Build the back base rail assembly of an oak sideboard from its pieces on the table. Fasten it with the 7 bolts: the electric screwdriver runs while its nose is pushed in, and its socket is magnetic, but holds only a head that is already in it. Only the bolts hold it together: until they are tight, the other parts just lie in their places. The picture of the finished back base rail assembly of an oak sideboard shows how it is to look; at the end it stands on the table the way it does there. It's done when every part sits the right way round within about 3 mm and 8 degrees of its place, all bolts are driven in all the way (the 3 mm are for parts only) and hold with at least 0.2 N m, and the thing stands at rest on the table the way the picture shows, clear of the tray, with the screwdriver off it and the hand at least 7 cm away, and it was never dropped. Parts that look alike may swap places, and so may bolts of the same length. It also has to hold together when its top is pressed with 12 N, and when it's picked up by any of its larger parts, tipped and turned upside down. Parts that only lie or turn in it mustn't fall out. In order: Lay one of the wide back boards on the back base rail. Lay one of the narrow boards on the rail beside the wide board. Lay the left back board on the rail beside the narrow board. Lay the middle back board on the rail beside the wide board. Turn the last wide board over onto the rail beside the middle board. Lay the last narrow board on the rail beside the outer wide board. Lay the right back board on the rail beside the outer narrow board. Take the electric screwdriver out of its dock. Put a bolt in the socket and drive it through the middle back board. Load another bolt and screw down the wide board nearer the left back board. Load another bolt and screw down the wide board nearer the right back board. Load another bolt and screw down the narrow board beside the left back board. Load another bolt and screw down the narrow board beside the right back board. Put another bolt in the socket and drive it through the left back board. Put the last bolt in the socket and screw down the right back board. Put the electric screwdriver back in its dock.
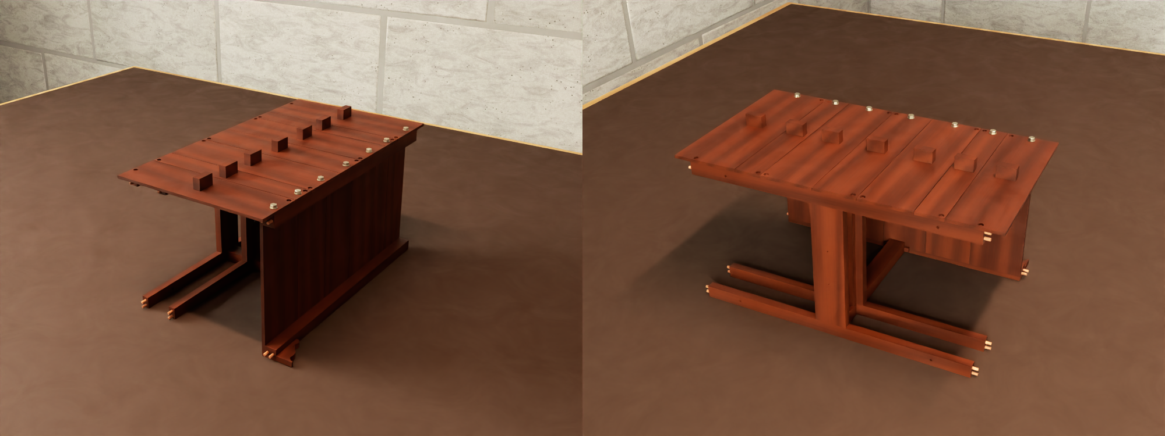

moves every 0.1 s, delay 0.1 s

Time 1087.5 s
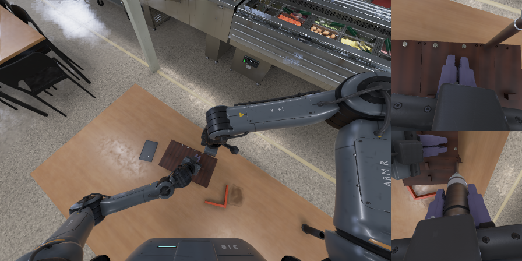C568 R514652284500600499526501597034e579554286 L500693285534579550585497447008e397638223 E500568

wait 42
R499497500
R499492500e502493498
R500485501
R502481501
R501484501
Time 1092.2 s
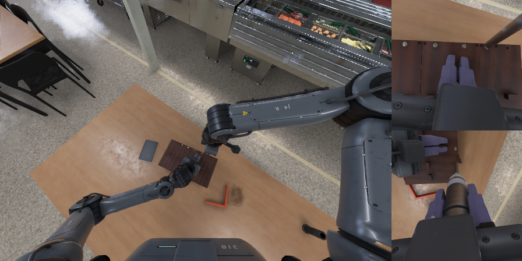C568 R514647285499600499526501597034e580550286 L500692285534579550585497447008e397638223 E500568

R500489501
R498492503499499502500
R496491505498497504500
R493487509497495506500
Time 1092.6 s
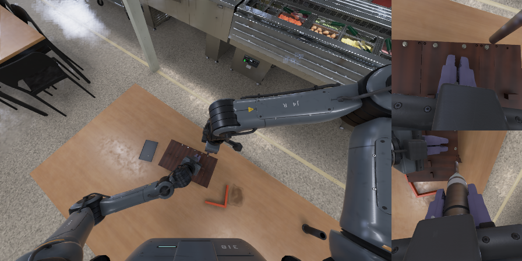C568 R514642285497600498525503597034e581547285 L500692285534579550585497447008e397638223 E500568

R489483513496493508500
R486482517495491511500e510496496
R484483519494490513500
R484487520493490513500 L500497501
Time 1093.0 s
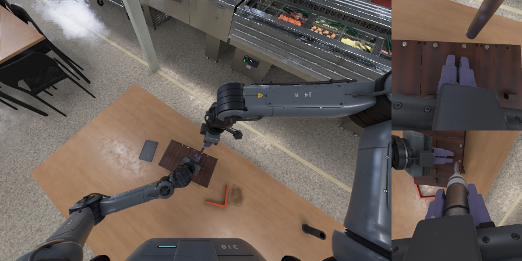C568 R509636292484598490512512599034e586547283 L500692285534579550585497447008e397638223 E500568

R483492519493490513500 L499493501500499500500
R481495520493490513500 L496486504499497499500
R480499519493491513500 L492482508498494499500
R479502520492492513500 L486482513498490499500
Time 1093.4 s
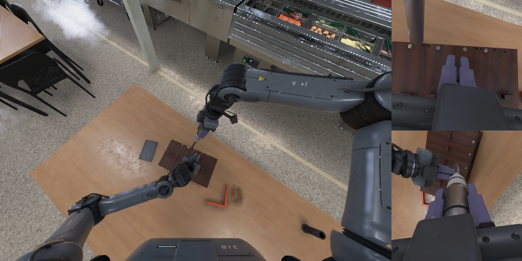C569 R501634302466590473491525596034e584551285 L498687287532580551587495452008e397638223 E500568

R480505521492492513500 L482485516497487499500
R479508522492492513500 L478490518496485498500
R479511521491493514500 L475494518496483498500
R480515521491495514500 L473497518496483498500
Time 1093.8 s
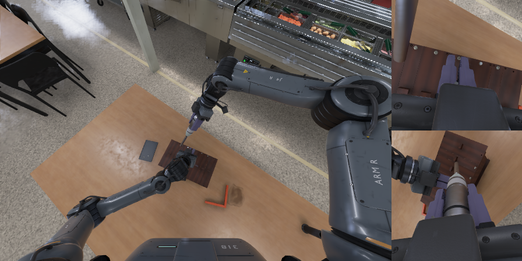C568 R493637311455579459475533591034e576557287 L491683293525582552595491469008e397638221 E500568

R482518523491497514500 L472499519496483498500
R481521523491500514500 L471501517496482498500
R480524523492502514500 L471501515497482498500
R482526522494505514500e467542494 L471500513497483497500
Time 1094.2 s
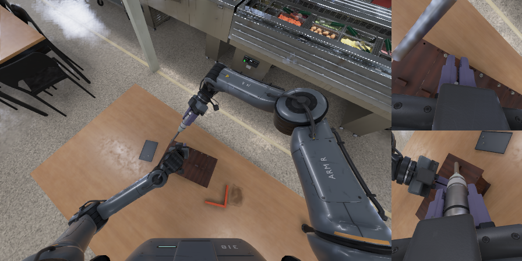C568 R485646321441561447464539585034e559569290 L478682301513584552599487496008e399640217 E500568

R486526521496509513500 L471500511496483497500
R492525518497512512500 L473500508496483498500
R496522515499514511500 L473500508497484498500
R499521512501515509500 L471500508497484498500
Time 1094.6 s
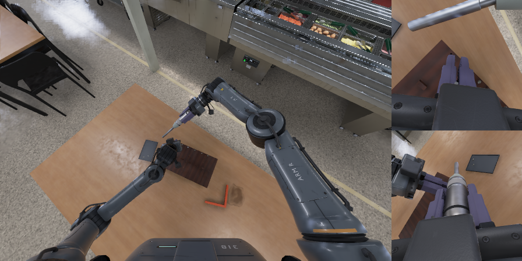C569 R480657328424545453468537587034e547586286 L465682305503587550596483522008e401641214 E500568

R504520509503516508500 L471502505496483498500
R508519506504516507500 L470503504497483498500
R510517506505516506500 L470505504497483499500
R511515505506516505500 L469509503496483499500
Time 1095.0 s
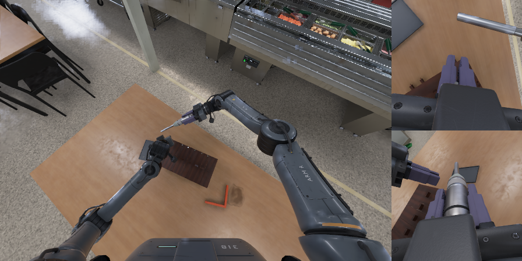C568 R481667331411537474485530594034e560597283 L452683308495589545587482547008e402642211 E500568

R513514504507515504500 L469512503497483498500
R515517501508515503500 L470515499497483498500
R516522498509515502500 L469517497497483499500
R517528495510514502500 L469517496497483499500
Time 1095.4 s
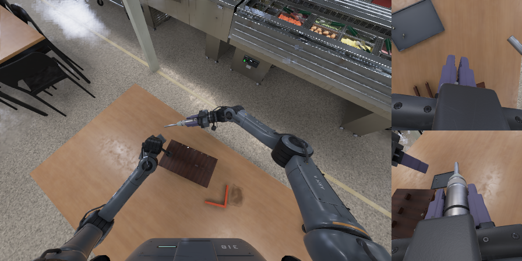C568 R487677330406534502508517598034e581612271 L437690308485592537569483571008e404643209 E500568

R518533492510512501500 L471516494496483499500
R517533490509509499500 L472516493496483499500
R514528490508507499500 L472516493497483499500
R509519493505505499500 L471517492497483499500
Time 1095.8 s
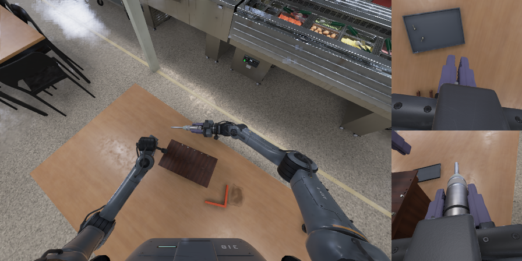C569 R493692326408533520522503597034e588622260 L424697305479594527548486587008e406644208 E500568

R506511495503503499500 L471518490496483499500
R503503498 L473521489496482499500
R502500500 L474525488497483499500
R500499500500500501500 L475532485497484500500
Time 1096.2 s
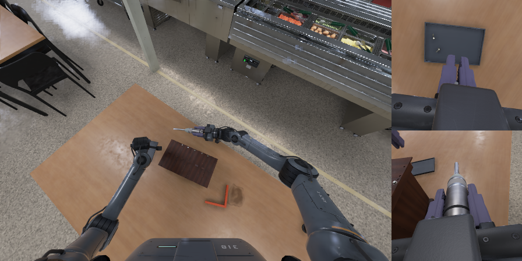C568 R495695325409533523525500597034e589623257 L411707300475596515523490597008e410645206 E500568

L477536483496484500500
L480535486497485500500
L483531490498487500500
L487522493498491500500
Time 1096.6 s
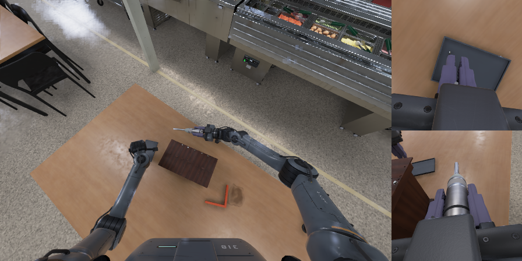C569 R495695324409533523525500597034e589624257 L403720294473596506503495600008e416647206 E500568

L492513494499495500500
L496506497
hold
hold
